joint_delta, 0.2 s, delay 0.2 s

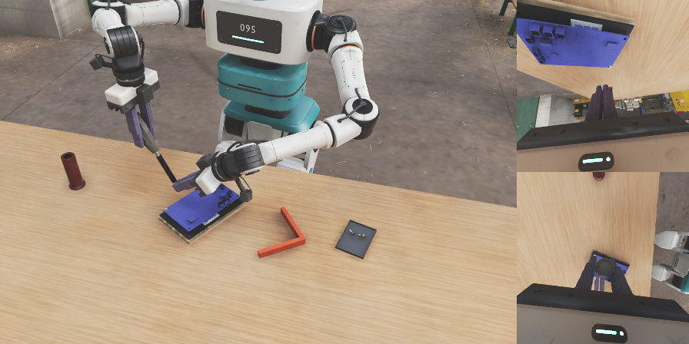R joints 102 18 -89 67 -80 101 -34, 537 -107 249, -5 0 -100, -99 9 5, 30. L joints 71 30 -81 74 -60 55 -63, 538 -17 122, -2 -79 -62, 100 -1 -2, 4. Torso joints 333. Base. Camera 1254 525 893, -71 -31 -64, -41 91 1

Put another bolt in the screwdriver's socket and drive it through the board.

R497484498458517521539470 L500501500501500499502496 B500500500
